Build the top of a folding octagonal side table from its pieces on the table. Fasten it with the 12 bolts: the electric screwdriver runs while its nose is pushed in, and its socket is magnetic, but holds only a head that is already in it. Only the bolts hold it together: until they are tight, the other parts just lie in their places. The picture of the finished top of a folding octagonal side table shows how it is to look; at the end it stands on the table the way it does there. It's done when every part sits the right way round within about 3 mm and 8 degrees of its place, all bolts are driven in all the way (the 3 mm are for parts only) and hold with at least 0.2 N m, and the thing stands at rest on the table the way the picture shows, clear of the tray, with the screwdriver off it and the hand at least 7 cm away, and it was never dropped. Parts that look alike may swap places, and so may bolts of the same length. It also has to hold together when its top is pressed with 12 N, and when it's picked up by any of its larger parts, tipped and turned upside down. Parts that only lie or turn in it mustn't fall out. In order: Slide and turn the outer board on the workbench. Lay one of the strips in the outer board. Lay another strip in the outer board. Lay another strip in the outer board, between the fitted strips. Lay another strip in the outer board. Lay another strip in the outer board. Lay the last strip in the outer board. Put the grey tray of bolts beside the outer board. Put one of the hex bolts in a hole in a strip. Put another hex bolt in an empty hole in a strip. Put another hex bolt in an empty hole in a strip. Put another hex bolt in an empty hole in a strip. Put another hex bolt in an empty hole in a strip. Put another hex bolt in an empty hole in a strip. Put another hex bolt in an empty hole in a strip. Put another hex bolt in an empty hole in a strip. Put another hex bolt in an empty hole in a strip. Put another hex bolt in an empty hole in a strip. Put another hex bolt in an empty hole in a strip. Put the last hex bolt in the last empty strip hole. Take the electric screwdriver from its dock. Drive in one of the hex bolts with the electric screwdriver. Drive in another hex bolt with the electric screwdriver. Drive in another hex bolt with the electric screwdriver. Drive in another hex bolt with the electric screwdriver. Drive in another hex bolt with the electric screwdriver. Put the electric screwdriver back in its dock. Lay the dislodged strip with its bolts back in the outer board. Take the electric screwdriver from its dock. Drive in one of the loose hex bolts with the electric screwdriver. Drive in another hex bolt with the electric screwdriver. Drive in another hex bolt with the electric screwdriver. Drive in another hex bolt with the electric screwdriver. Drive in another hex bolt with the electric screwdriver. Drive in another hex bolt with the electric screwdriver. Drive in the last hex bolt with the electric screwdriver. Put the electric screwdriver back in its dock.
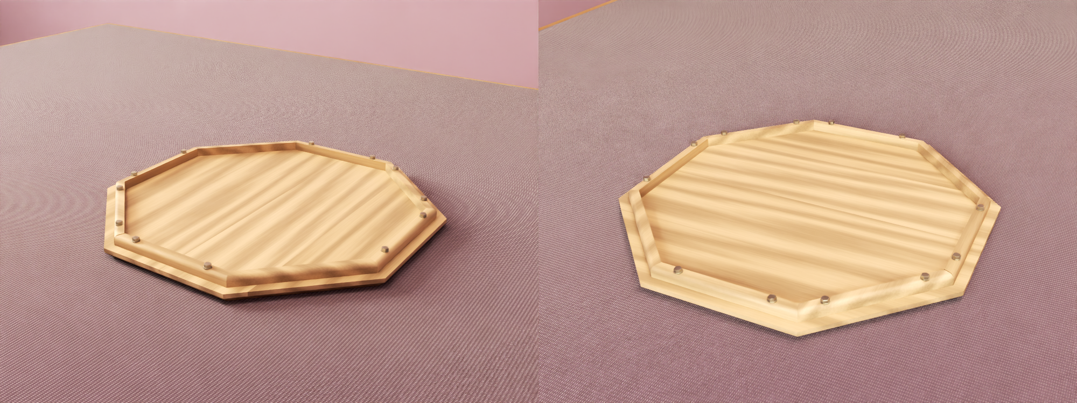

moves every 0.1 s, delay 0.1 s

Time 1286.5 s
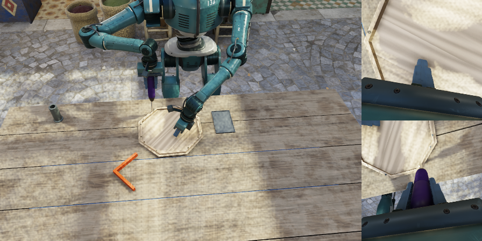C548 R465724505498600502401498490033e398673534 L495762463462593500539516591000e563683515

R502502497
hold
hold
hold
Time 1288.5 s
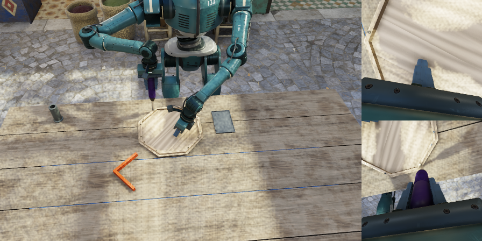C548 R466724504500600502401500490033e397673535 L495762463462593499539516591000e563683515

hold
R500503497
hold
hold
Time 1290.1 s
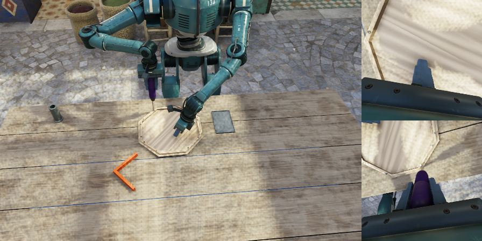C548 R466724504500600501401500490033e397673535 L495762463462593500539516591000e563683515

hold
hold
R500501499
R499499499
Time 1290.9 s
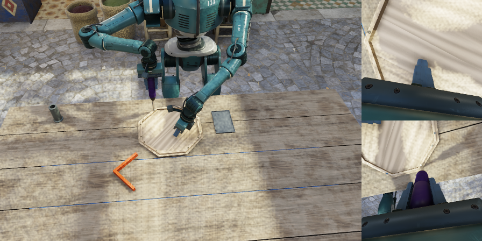C548 R466723504500600500400500490033e397673535 L495762463462593500539516591000e563683515

R500499499
R500501499
R500504499
R500505499
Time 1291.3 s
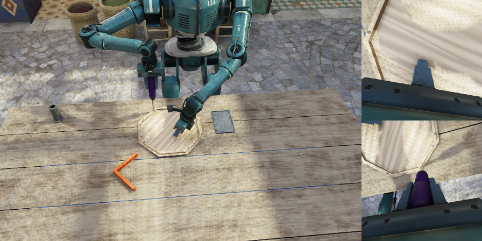C548 R466723504500600500400500490033e397673535 L495762463462593500539516591000e563683515

R500504500
R500504500
R500505499
hold
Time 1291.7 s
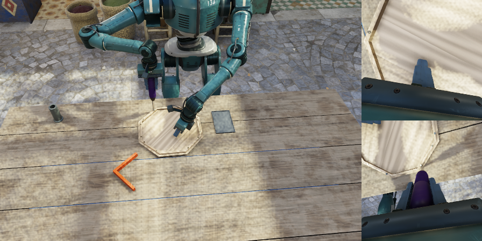C548 R466724504500600500400500490033e397673535 L495762463462593500539516591000e563683515

hold
hold
hold
hold
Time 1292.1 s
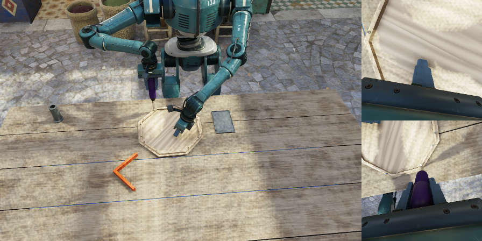C548 R466724504500600501401500490033e397673535 L495762463462593500539516591000e563683515

hold
hold
hold
hold
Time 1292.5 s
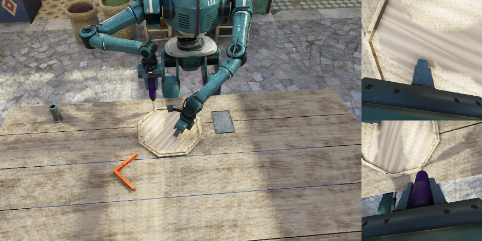C548 R466724504501600501401501490033e397673535 L495762463462593500539516591000e563683515

hold
hold
hold
hold
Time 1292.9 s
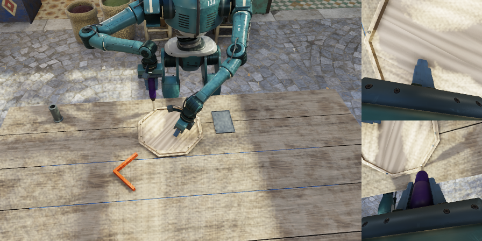C548 R466724504501600500401501490033e397673535 L495762463462593500539516591000e563683515

hold
hold
hold
R500500499
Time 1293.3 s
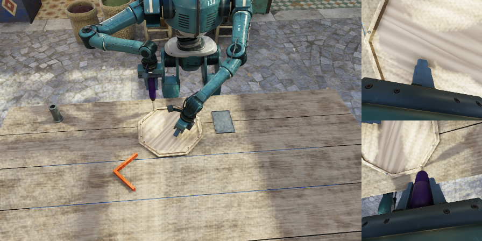C548 R466724504500600500401500490033e397673535 L495762463462593500539516591000e563683515

R499497499
R499497499
R500496499
hold
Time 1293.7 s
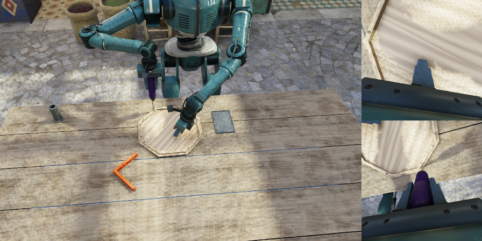C548 R466723504500600500400500490033e397673535 L495762463462593500539516591000e563683515

hold
R500501499
R499503499
R499504500
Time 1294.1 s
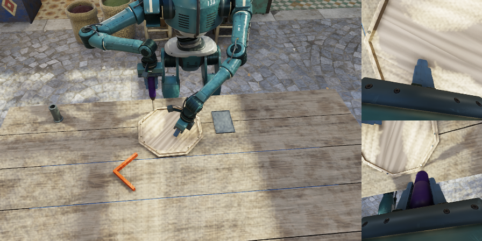C548 R466723504500600500400500490033e397673535 L495762463462593500539516591000e563683515

R500504500
R500504500
R500505500
hold
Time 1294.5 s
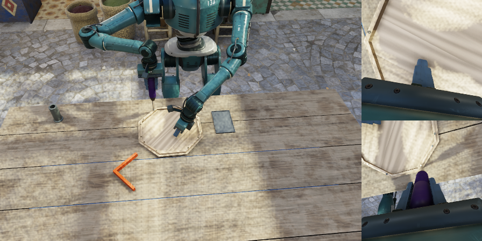C548 R466724504500600500400500490033e397673535 L495762463462593500539516591000e563683515

R500504500
hold
hold
hold
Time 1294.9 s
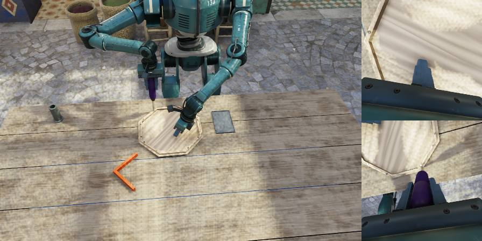C548 R466724504501600500400500490033e397673535 L495762463462593500539516591000e563683515

hold
hold
hold
hold
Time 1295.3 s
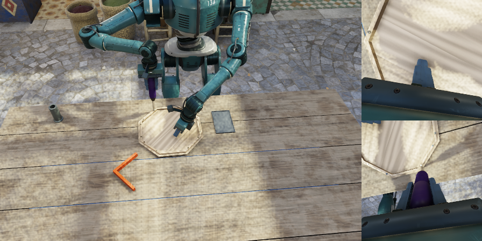C548 R466724504500600500400500490033e397673535 L495762463462593500539516591000e563683515

hold
hold
hold
hold
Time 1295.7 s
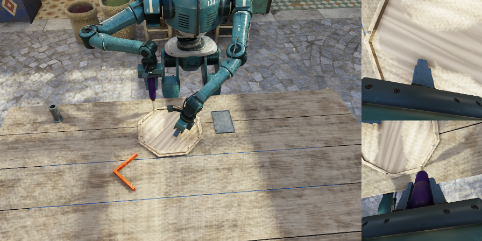C548 R466724504501600500400501490033e397673535 L495762463462593500539516591000e563683515

hold
hold
hold
hold
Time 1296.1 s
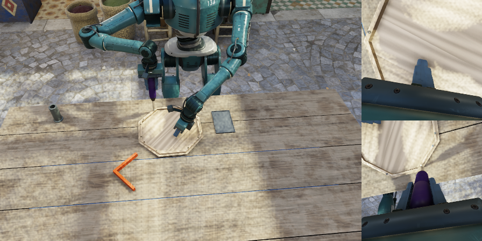C548 R466724504500600500401500490033e397673535 L495762463462593500539516591000e563683515

hold
hold
hold
hold
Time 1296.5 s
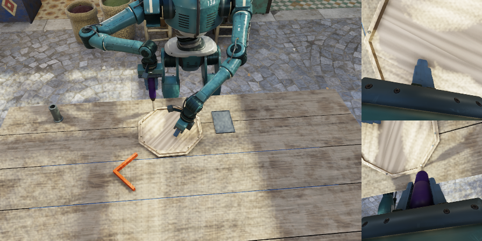C548 R466724504500600500400500490033e397673535 L495762463462593500539516591000e563683515

hold
hold
hold
hold
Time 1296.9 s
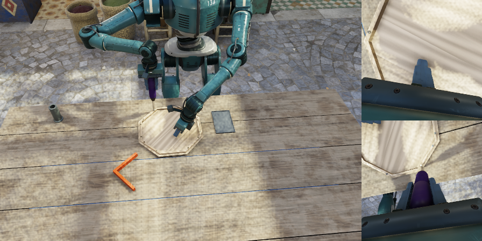C548 R466724504501600500401501490033e397673535 L495762463462593500539516591000e563683515

hold
hold
hold
hold
